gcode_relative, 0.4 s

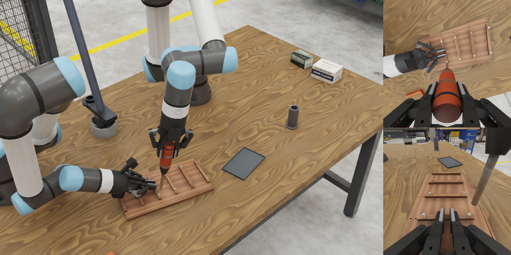R 395 -69 43, 24 84 -49, 96 -28 0, 10. L 466 -31 219, -10 -17 -98, 49 85 -20, 37. Camera 1312 -627 1140, -60 49 -63, 65 76 -2

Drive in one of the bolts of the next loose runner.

T1 G91 G1 X0.0 Y0.0 Z0.0 A0.0 B0.0 C0.0 S10.6
T2 G91 G1 X0.2 Y-0.1 Z-2.0 A0.0 B0.0 C0.0 S0.0
